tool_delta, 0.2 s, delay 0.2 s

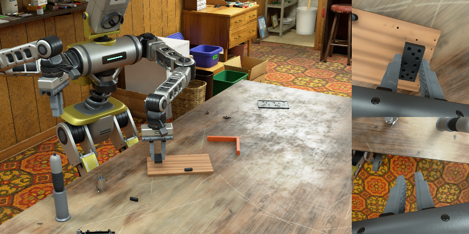R -383 552 1394, 0 100 0, -23 0 -97, 15. L -81 796 1552, 0 100 1, -100 0 -9, 28. Base. Camera 853, -1 38 92, 100 2 0

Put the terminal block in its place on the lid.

R500500500 L508504520501501501493
